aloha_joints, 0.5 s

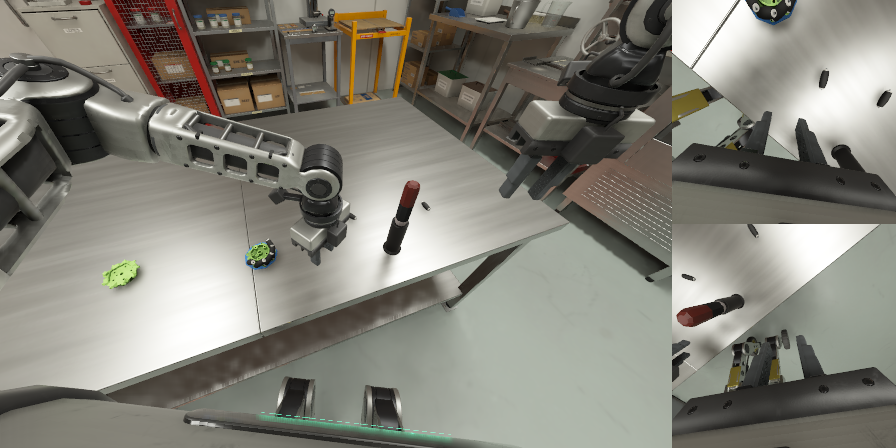R joints 105 60 -91 110 -79 99 -129, 406 -259 269, 0 0 -100, 0 -100 0, 34. L joints 93 23 -109 109 86 -75 -36, 372 58 99, 1 4 -100, 85 -53 -1, 34. Torso joints 393. Base. Head 5 50. Camera 117 7 502, 64 6 -77, 9 -100 0
[1.624, 0.408, -1.898, 1.910, 1.496, -1.300, -0.621, 0.31, 1.838, 1.040, -1.591, 1.921, -1.375, 1.722, -2.252, 0.31, 0.393, 0.000, 0.000, 0.000, 0.088, 0.874]

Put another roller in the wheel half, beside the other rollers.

[1.627, 0.079, -2.071, 1.658, 1.328, -1.540, -0.466, 0.31, 1.838, 1.040, -1.591, 1.922, -1.375, 1.722, -2.251, 0.31, 0.393, 0.000, 0.000, 0.000, 0.088, 0.873]
